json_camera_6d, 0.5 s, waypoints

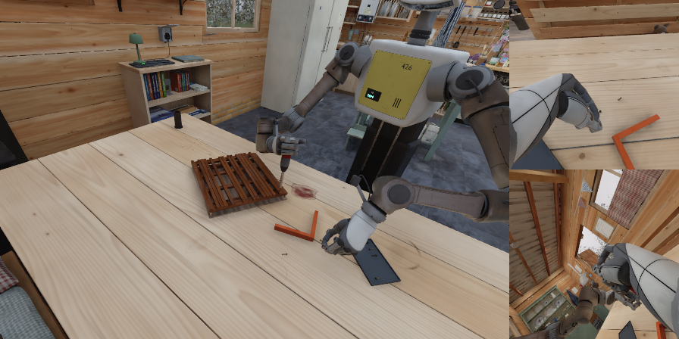R 174 -83 747, 88 13 -45, -46 13 -88, 0, tips 25 82 120, 25 84 100, 6 44 76, -12 36 70. L 203 212 669, -46 47 75, 41 -64 65, 0, tips 19 -44 122, 20 -55 123, 7 -49 69, -11 -46 61. Base. Camera 605, 9 -82 -57
{"right": {"position": [0.174, -0.083, 0.747], "rotation": [0.054, -0.983, -0.176, -0.463, 0.132, -0.876], "gripper": 0.000, "thumb": [0.025, 0.082, 0.120], "index": [0.025, 0.084, 0.100], "middle": [0.006, 0.044, 0.076], "ring": [-0.012, 0.036, 0.070]}, "left": {"position": [0.203, 0.212, 0.669], "rotation": [-0.786, -0.610, -0.100, 0.413, -0.638, 0.650], "gripper": 0.000, "thumb": [0.019, -0.044, 0.122], "index": [0.020, -0.055, 0.123], "middle": [0.007, -0.049, 0.069], "ring": [-0.011, -0.046, 0.061]}, "base": [0.000, 0.000, 0.000]}

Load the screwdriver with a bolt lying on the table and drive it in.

{"right": {"position": [0.135, -0.091, 0.686], "rotation": [-0.161, -0.971, -0.179, -0.593, 0.240, -0.768], "gripper": 0.000, "thumb": [0.028, 0.096, 0.109], "index": [0.025, 0.078, 0.099], "middle": [0.006, 0.045, 0.072], "ring": [-0.013, 0.039, 0.065]}, "left": {"position": [0.203, 0.203, 0.648], "rotation": [-0.734, -0.659, -0.166, 0.410, -0.625, 0.664], "gripper": 0.000, "thumb": [0.019, -0.047, 0.121], "index": [0.021, -0.050, 0.120], "middle": [0.007, -0.049, 0.069], "ring": [-0.011, -0.046, 0.061]}, "base": [0.000, 0.000, 0.000]}
